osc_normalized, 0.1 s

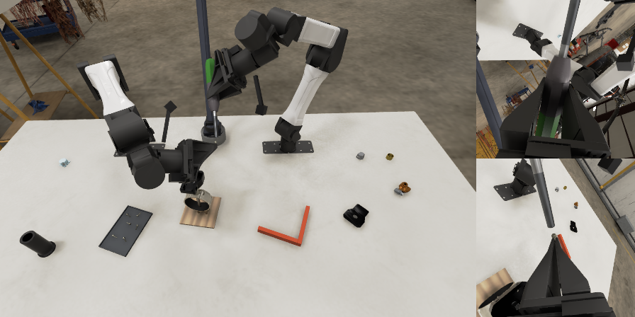R 301 45 259, -31 85 -42, 43 52 74, 2. L 184 47 329, -6 -85 -52, 52 -47 71, 30. Camera 752 130 717, -66 -3 -75, 0 100 -3

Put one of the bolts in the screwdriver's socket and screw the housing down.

[-0.007, 0.003, -0.002, 0.003, 0.007, 0.005, 0.99, 0.000, 0.000, 0.000, 0.000, 0.000, 0.000, 0.46]
